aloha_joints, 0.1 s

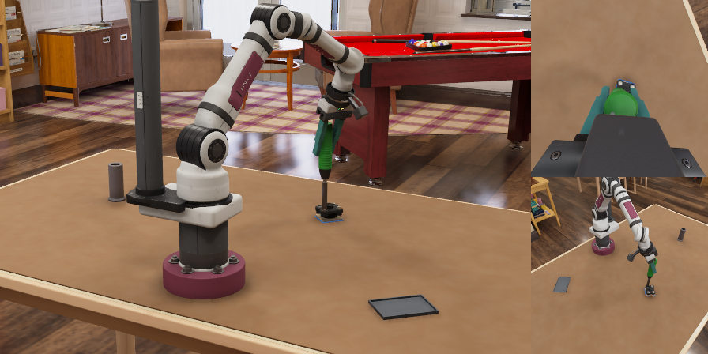R joints 16 34 85 5 69 -107, 476 -55 185, 17 30 -94, 86 -50 0, 32. Camera -1351 -843 701, 85 44 -28, 46 -89 1
[0.288, 0.595, 1.478, 0.079, 1.201, -1.868, 0.41]

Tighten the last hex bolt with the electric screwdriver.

[0.286, 0.603, 1.495, 0.092, 1.172, -1.867, 0.00]
